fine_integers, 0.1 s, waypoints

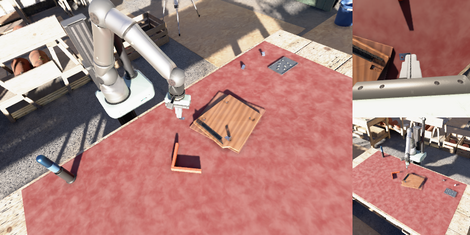R 460 169 83, 0 -10 -100, -76 -64 6, 0. Base. Camera 1002 -105 808, -57 27 -77, 58 80 -15
46034,16948,8271,27693,-12880,655,3,0,0,0

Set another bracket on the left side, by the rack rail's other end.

48855,23472,8381,24154,-18540,1113,7,2,-68,0
